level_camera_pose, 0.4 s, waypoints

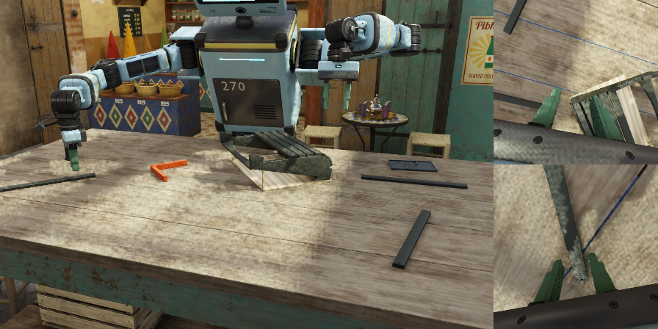R -558 450 1358, -1 100 0, -45 0 89, 37. L 252 244 1254, -7 97 -25, -96 0 26, 44. Base. Camera 498, 0 32 95, 100 1 0
R360613589499600500455500589037 L563561564493597475404500526044 B500500500

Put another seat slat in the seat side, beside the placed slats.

R360620589500600500455500589037
